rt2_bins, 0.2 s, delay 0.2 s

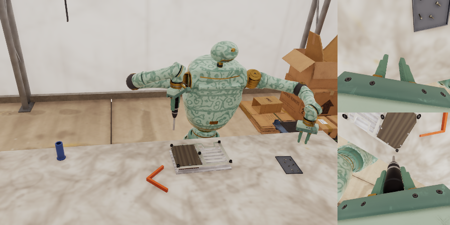R 374 -322 290, 0 0 -100, 72 -70 0, 34. L 485 440 82, 1 -1 -100, -50 -87 1, 28. Base. Camera 1696 -622 1013, -86 17 -49, 17 98 4

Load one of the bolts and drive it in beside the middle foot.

0 128 128 128 128 128 128 255 128 128 128 128 128 128 190 128 128 128
